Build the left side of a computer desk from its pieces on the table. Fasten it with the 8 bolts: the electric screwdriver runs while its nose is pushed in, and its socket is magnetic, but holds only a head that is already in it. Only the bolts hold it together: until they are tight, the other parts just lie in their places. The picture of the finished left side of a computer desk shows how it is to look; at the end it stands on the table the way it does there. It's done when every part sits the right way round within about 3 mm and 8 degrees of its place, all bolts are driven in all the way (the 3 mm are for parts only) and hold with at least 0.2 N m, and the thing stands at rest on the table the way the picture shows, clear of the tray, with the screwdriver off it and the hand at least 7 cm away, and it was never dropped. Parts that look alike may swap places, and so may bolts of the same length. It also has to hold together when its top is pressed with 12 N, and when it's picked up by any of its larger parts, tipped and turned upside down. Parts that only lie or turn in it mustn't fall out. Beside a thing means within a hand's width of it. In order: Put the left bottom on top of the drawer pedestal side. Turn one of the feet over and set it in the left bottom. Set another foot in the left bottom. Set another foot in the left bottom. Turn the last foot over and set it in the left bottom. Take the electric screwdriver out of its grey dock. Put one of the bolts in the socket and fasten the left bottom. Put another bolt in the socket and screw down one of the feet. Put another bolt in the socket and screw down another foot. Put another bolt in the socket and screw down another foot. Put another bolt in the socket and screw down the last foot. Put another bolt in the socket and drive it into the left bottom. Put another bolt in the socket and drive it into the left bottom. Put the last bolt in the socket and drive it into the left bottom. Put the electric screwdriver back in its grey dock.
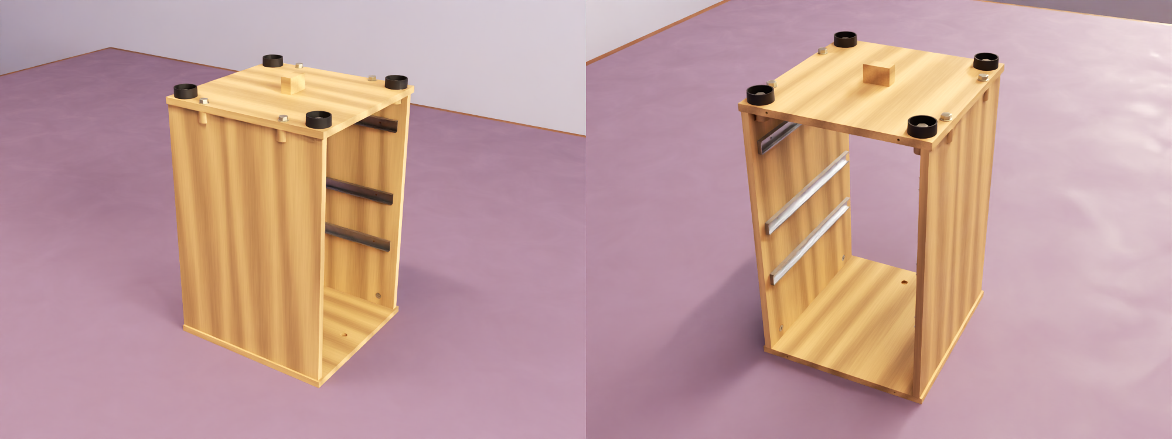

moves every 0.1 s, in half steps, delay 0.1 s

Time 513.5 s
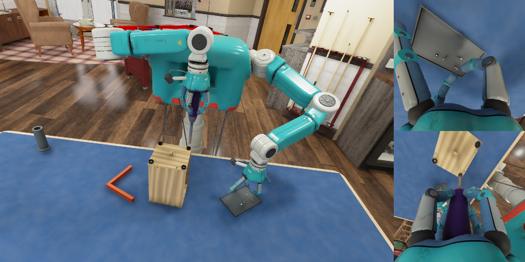C533 R508585409500600497541503591025t500481623i518500623m500519622r481500623e439545429 L571662398500600501462499593014t500514611i596500609m500486611r404500609e629583434

Ri471497482m499474484r530497481
Ri471497482m499474484r530497481
Ri471497482m499474484r530497481
Ri471497482m499474484r530497481
Ri471497482m499474484r530497481
Ri471497482m499474484r530497481
Ri471497482m499474484r530497481
Ri471497482m499474484r530497481
Ri471497482m499474484r530497481
Ri471497482m499474484r530497481
Ri471497482m499474484r530497481
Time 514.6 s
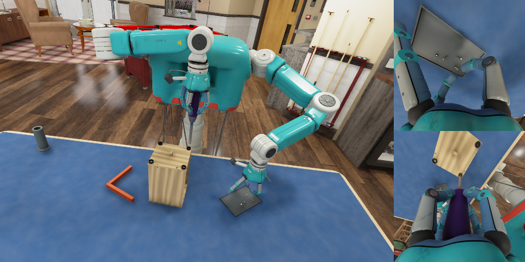C533 R508585409500600497541503591025t500481623i518500623m500519622r481500623e439545429 L571662398500600501462499593014t500514611i596500609m500486611r404500609e629583434

Ri471497482m499474484r530497481
Ri471497482m499474484r530497481
Ri471497482m499474484r530497481
Ri471497482m499474484r530497481
Ri471497482m499474484r530497481
Ri471497482m499474484r530497481
Ri471497482m499474484r530497481
Ri471497482m499474484r530497481
Ri471497482m499474484r530497481
Ri471497482m499474484r530497481
